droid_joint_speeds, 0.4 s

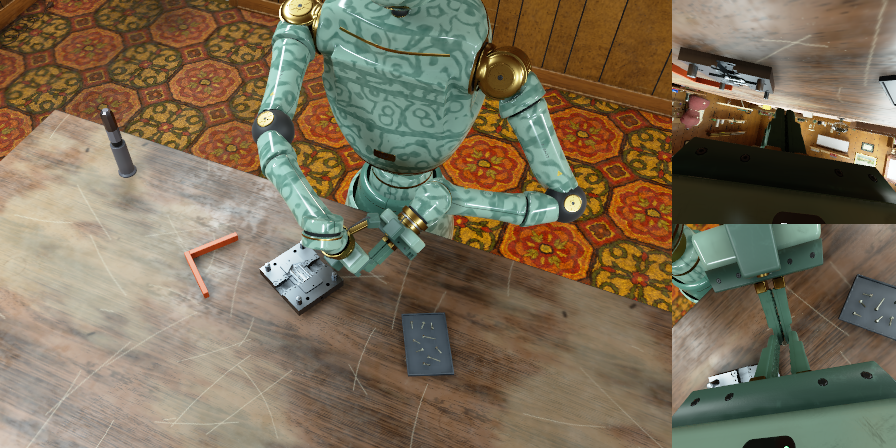R joints 88 -8 -78 46 137 -115 -59, 506 89 100, -42 25 -88, 50 86 0, 15. L joints 38 45 -58 130 20 -63 -114, 495 95 80, 76 -44 -48, 50 87 0, 2. Torso joints 242. Base. Camera 1304 407 1279, -57 -27 -77, -41 91 -2

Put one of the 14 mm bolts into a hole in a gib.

[0.00, 0.01, 0.00, 0.01, 0.00, 0.00, 0.01, 1.00, 0.00, 0.00, 0.00, 0.00, 0.00, 0.00, 0.00, 1.00, 0.000, 0.000, 0.000, 0.000]
